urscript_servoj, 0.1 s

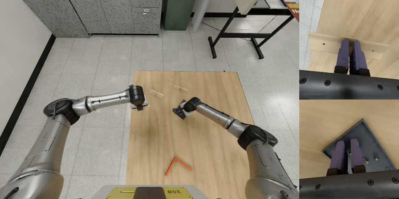R joints 35 43 -73 84 66 -61 -74, 428 -249 787, -9 20 -98, 93 38 0, 10. L joints 57 27 -84 106 59 -89 -87, 426 63 962, 0 0 -100, 26 -97 0, 7. Torso joints 489. Base. Head 0 69. Camera 216 0 1612, 37 0 -93, 0 -100 0
servoj([0.6170, 0.7451, -1.2759, 1.4661, 1.1473, -1.0683, -1.2999]) # right
rq_move(228) # right
servoj([0.9885, 0.4681, -1.4695, 1.8531, 1.0241, -1.5510, -1.5197]) # left
rq_move(237) # left
set_torso([0.489])
set_base([0.000, 0.000, 0.0000])
set_head([0.0001, 1.1958])

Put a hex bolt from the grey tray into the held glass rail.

servoj([0.6125, 0.7361, -1.2775, 1.4511, 1.1437, -1.0599, -1.3038]) # right
rq_move(255) # left
set_base([0.000, 0.000, 0.0004])
